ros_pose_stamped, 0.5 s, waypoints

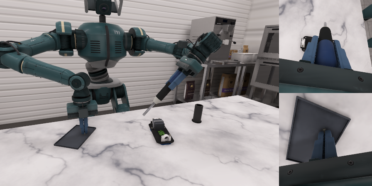R 435 -174 16, 0 0 -100, 0 100 0, 2. L 558 147 219, -22 -59 -78, -95 31 3, 31. Base. Camera 1051 -213 373, -86 40 -31, 41 91 4
right_pose: {position: {x: 0.4351, y: -0.1742, z: 0.0161}, orientation: {x: -0.001, y: 1.000, z: 0.002, w: 0.001}}
right_gripper: {position: 0.0016}
left_pose: {position: {x: 0.5579, y: 0.1467, z: 0.2189}, orientation: {x: 0.558, y: -0.759, z: 0.185, w: 0.280}}
left_gripper: {position: 0.0306}
base: {forward: 0.0000, left: 0.0000, turn_left: 0.000}

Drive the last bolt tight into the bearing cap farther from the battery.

right_pose: {position: {x: 0.4418, y: -0.1559, z: 0.0479}, orientation: {x: 0.095, y: 0.994, z: 0.046, w: 0.009}}
right_gripper: {position: 0.0002}
left_pose: {position: {x: 0.5578, y: 0.1469, z: 0.2202}, orientation: {x: 0.558, y: -0.759, z: 0.186, w: 0.281}}
left_gripper: {position: 0.0006}
base: {forward: 0.0000, left: 0.0001, turn_left: 0.000}
